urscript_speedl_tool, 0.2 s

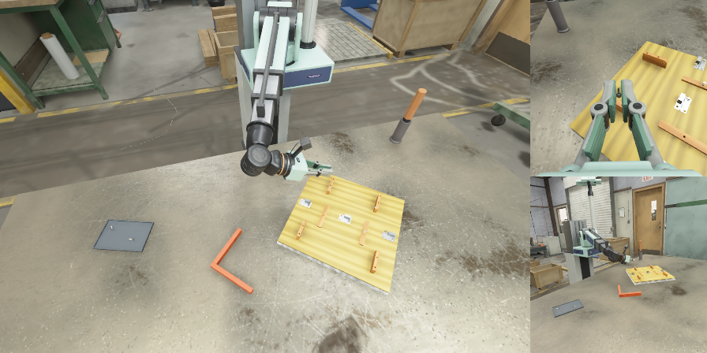R 181 552 477, 93 34 14, 15 1 -99, 6. Base. Camera 670, -1 77 64, 100 1 0

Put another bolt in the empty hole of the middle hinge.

speedl(in_tool([0.000, 0.000, 0.000, 0.00, 0.00, 0.00]), a=5)
rq_move(245)
set_base([0.000, 0.081, 0.00])
